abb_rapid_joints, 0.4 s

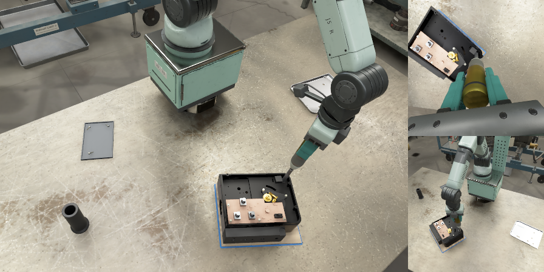R joints -11 36 -10 97 6 53 -22, 485 -1 239, -9 -2 -100, -35 94 2, 34. Camera 662 -489 829, -46 40 -80, 57 82 8
MoveAbsJ [-10.6,36.3,-9.7,97.0,6.4,52.9,-22.0], vmax, fine, tool0;
g_MoveTo 33.8;

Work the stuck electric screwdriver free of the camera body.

MoveAbsJ [-9.7,39.2,-9.2,92.0,6.5,57.9,-22.7], vmax, fine, tool0;
g_MoveTo 1.1;
